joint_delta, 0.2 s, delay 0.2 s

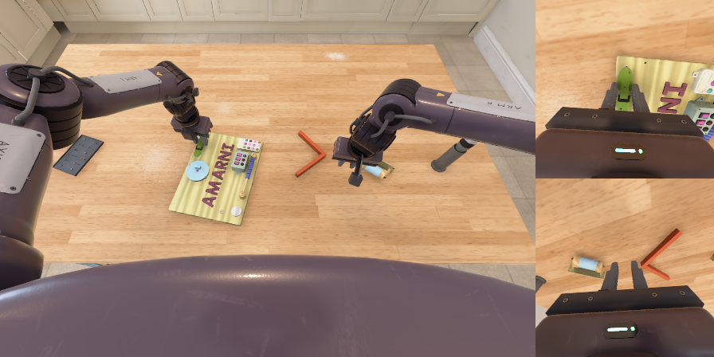R joints 80 52 -102 106 -66 -24 -27, 483 -229 111, 25 -5 -97, 21 98 0, 23. L joints 82 20 -124 50 -50 13 -64, 623 231 31, 10 -2 -99, -21 -98 -1, 25. Torso joints 774. Base. Head 0 62. Camera 122 -1 705, 46 0 -89, 0 -100 0

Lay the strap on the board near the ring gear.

L497497499494502501499490 B500500500 E500499
